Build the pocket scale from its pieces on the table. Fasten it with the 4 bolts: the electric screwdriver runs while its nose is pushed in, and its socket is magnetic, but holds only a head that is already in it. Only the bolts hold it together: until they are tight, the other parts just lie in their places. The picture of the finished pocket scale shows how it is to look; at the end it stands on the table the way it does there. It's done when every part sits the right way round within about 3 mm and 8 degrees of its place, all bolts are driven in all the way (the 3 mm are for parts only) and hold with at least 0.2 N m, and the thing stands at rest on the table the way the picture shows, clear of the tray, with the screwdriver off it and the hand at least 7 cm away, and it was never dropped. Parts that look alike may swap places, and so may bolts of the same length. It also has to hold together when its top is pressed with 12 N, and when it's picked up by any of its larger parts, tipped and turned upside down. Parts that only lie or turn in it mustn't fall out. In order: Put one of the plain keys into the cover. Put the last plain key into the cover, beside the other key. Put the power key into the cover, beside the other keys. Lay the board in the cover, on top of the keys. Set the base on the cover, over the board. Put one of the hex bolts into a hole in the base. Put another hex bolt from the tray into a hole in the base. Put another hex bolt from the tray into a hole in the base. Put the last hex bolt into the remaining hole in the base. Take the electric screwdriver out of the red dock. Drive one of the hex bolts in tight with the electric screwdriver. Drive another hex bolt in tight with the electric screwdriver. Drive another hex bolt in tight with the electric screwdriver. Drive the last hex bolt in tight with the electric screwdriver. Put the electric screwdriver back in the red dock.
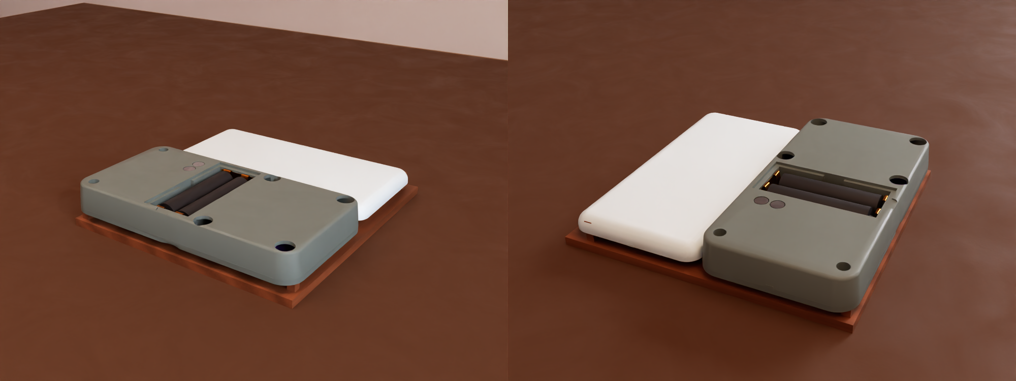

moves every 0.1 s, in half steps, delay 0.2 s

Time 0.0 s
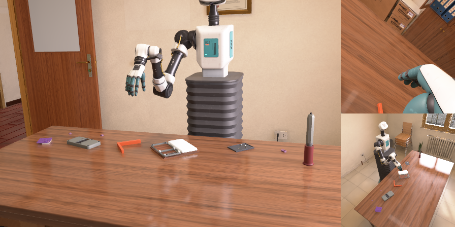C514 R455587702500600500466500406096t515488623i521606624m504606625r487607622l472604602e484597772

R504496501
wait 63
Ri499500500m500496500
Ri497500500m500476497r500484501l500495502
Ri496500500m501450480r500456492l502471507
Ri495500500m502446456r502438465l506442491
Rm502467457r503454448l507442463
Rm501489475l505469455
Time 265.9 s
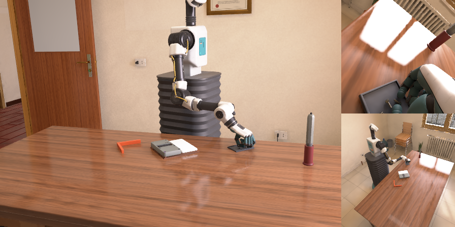C514 R589664686508600495587491452004t517533606i518561608m506543574r491540566l479539560e509608756

R500496502
hold
hold
hold
hold
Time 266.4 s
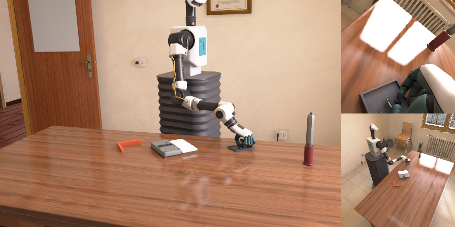C514 R588664686508600495587491452004t517533606i518561608m506543574r491540566l479539560e509608756

hold
R502498500
R502500500i500499500
Rt500504500i501495500
hold
Ri500495500
Rt500502500i500495500
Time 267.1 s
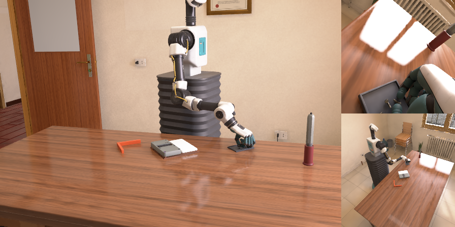C514 R589664686508600495587491452000t517535606i519558608m506543574r491540566l479539560e510607756

Ri500495500
Rt500502501
Rt500503501
Rt500499500
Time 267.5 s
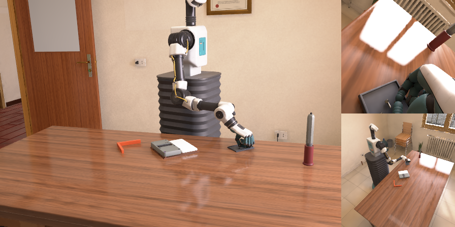C514 R589664686508600495587491452000t518538606i519552608m506543574r491540566l479539560e510607756

Rt501502498i501497498m500500498r500500498l500500498
Ri501496497m500500497r500500497
Rt501503499i501496498m500500497l501500497
Rt500503499m500500497r500500497
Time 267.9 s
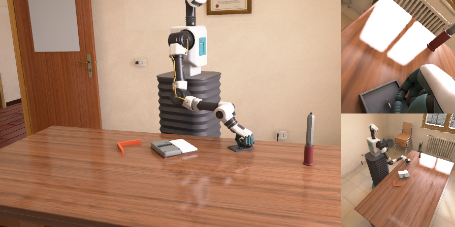C514 R589664686508600495587491452000t518538606i519552608m506543573r491540566l479539559e510607756

Rm500500497r500500497l501501497
Rm500500497
Rm500500497r499500497l500500498
Rr499501498l500501498
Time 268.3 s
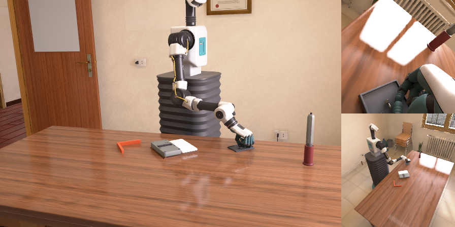C514 R589664686508600495587491452000t518538606i520551608m506543569r491540562l479539556e510607756

Rm500501498
Rr500501499l500501499
Rr500501499
hold
Rr500501499
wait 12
R500484502
R502456502
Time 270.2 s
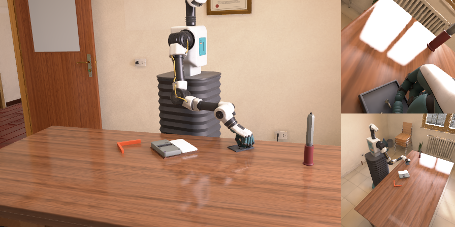C514 R589664686508600495587491452000t518538606i520551608m506544566r490542558l479541553e510607756

R500432500500502500500
R490422499500506500500t501503498
R476438497500516500500
R462466495500528500500
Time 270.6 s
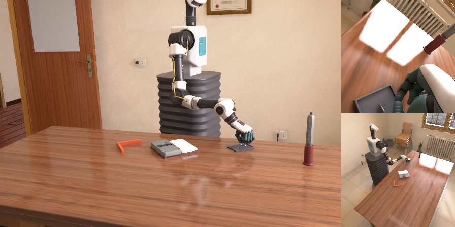C514 R589657686508600495587491452000t518539606i520551608m506544566r490542558l479541553e508607755

R452488494502534500500
R450494493502536502500
R450496493500536502500
R450496495500536502500
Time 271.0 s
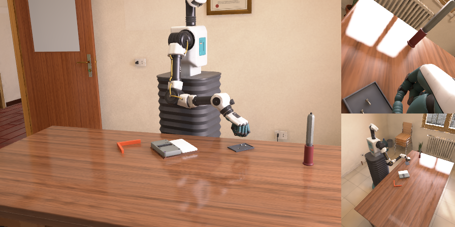C514 R581649684507600494577491437000t518538606i520551608m506544566r490542558l479541553e500607755

R452494496500536500500
R452494494500536500500
R448496493502536502500
R448496493502536502500
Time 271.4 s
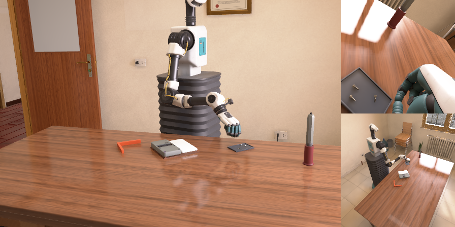C514 R571648683505600493558492419000t518538606i520551608m506544566r490542558l479541553e493607758

R450496493500536502500
R452496494500538502500
R452496494502536500500
R451496491502536500500
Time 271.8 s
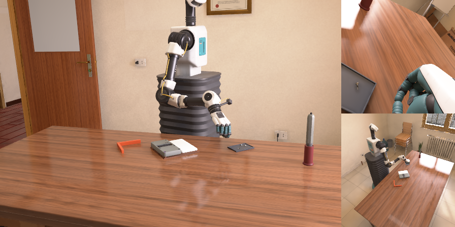C514 R559648681502600493534493406000t518538606i520551608m506544566r490542558l479541553e488605758

R449496491502536502500
R451496491500536502500
R453496492500536500500
R452496494502536500500
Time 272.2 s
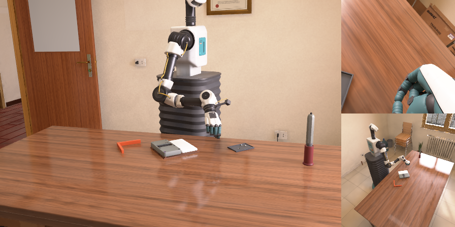C514 R549647679501600494508494401000t518538606i520551608m506544566r490542558l479541553e483603757

R450494493502536502500
R450496493502536502500
R452498494502536500500
R452498494502536500500
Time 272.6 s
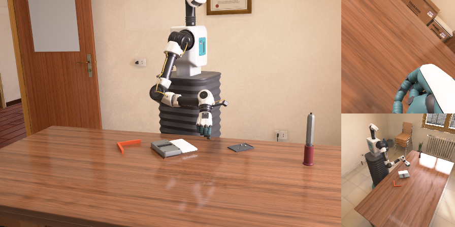C514 R538647677499600495482495402000t518538606i520551608m506544566r490542558l479541553e479601754

R452496494500536500500
R452496494500536500500
R453496492502538500500
R453494492502538500500
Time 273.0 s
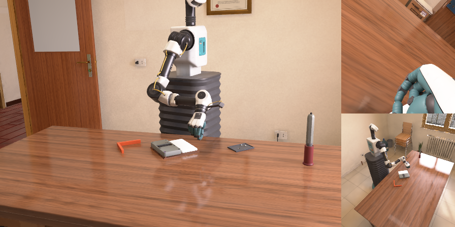C514 R529647676499600496460496408000t518538606i520551608m506544566r490542558l479541553e476598751

R452494494502536500500
R450494493502536500500
R453494492500536500500
R453494492500536500500
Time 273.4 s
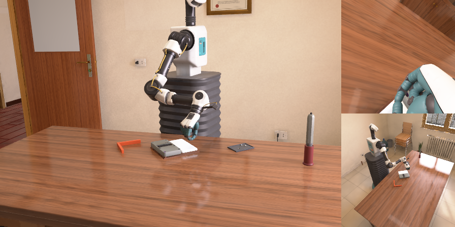C514 R517646674498600498434497425000t518538606i520551608m506544566r490542558l479541553e472593746

R450494493502536500500t500503499
R450494493502536500500
R453494492500536500500
R453494492500536500500
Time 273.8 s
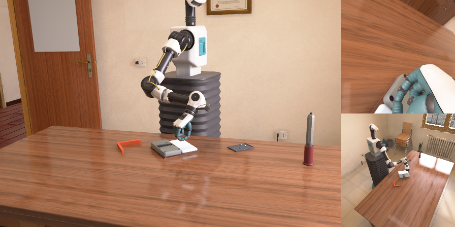C514 R507646672498600499417498445000t518538606i520551608m506544566r490542558l479541553e468587740

R452494494502536500500
R450494493502536498500
R456494494500532498500
R462494495500528500500
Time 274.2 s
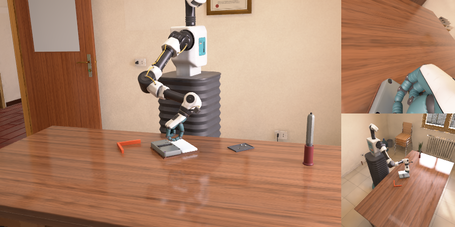C514 R496646670499600499405498469000t518538606i520551608m506544566r490542558l479541553e464579734

R468496496500524500500
R472496496500520500500
R482494498500512500500
R492494499
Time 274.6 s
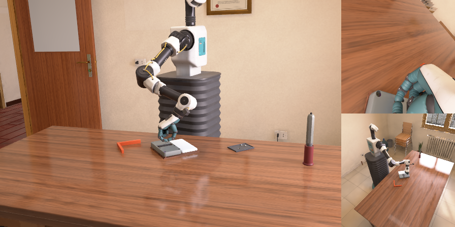C514 R487645669500600500401500490000t518538606i520551608m506544566r490542558l479541553e462571730

hold
hold
hold
hold
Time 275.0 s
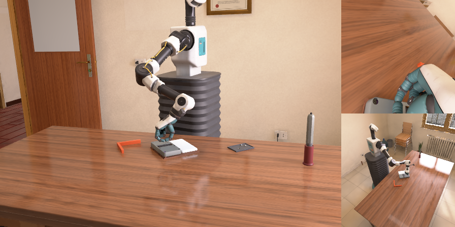C514 R485645668500600500400500495000t518538606i520551608m506544566r490542558l479541553e461568728

hold
R502496502500502500500t501503499
hold
hold
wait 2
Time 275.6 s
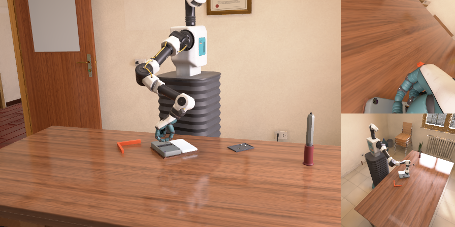C514 R485645668500600500400500496000t518539606i520551608m506544566r490542558l479541553e461568728

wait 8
R500502498
R499516492
R498528488t500503498
R498530488
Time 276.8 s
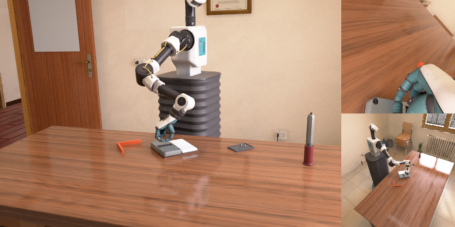C514 R485646668500600500400500496000t518539606i520551608m506544566r490542558l479541553e462569729

R501526490
R501520496
R500516500
R500512502
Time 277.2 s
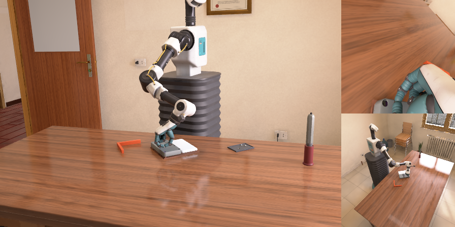C514 R484652665500600500400500496000t518538606i520551608m506544566r490542558l479541553e468579732

R502508502
hold
hold
hold
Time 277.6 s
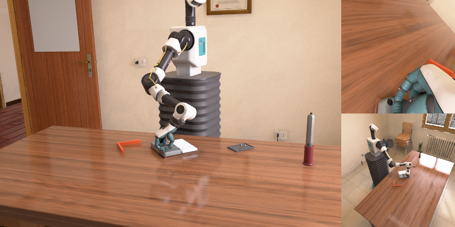C514 R484655665500600500400500496000t518538606i520551608m506544566r490542558l479541553e470583733

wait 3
R502498500t500502499
R502500500i500498499m500500501r500500501l500500501
R502502502
Rm500500502r500500502
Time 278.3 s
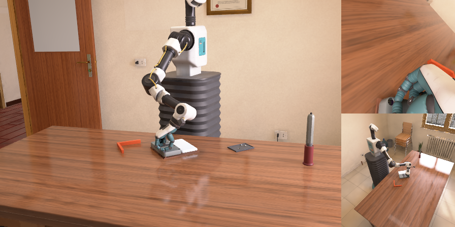C514 R484656665500600500400500496000t518538606i520551608m506544566r490542558l479541553e471583734

R500500502l501499501
R500502502m500500502
R502496502i500499499r500499501l500499501
Rt500502499l500500501
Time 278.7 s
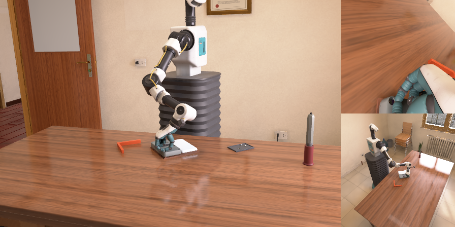C514 R484656665500600500400500496000t518538606i519551608m506544567r490542560l479540554e471583734

hold
Rr500500501
hold
Rm500500501
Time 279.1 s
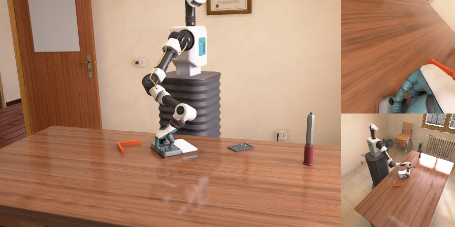C514 R484656665500600500400500496000t518538606i519551608m507544568r490541561l479540555e471583734

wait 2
R500494500t500501500
Ri500499500
Rt500499500i500501500
Rt500497500i500503500
Rt500494500i499505500
